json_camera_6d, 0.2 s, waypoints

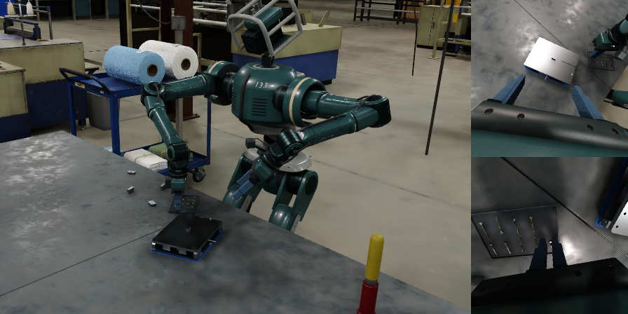R -208 179 1815, -5 94 35, 8 35 -93, 11. L 13 94 1514, -68 64 34, 15 -33 93, 90. Base. Camera 816, 3 -94 -34
{"right": {"position": [-0.208, 0.179, 1.815], "rotation": [0.995, 0.015, 0.094, 0.083, 0.349, -0.934], "gripper": 0.011}, "left": {"position": [0.013, 0.094, 1.514], "rotation": [-0.713, -0.688, -0.133, 0.148, -0.334, 0.931], "gripper": 0.090}, "base": [0.000, 0.000, 0.000]}

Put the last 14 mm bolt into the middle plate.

{"right": {"position": [-0.207, 0.179, 1.815], "rotation": [0.992, 0.064, 0.112, 0.083, 0.348, -0.934], "gripper": 0.009}, "left": {"position": [0.013, 0.094, 1.514], "rotation": [-0.713, -0.688, -0.133, 0.148, -0.334, 0.931], "gripper": 0.090}, "base": [0.000, 0.000, 0.000]}
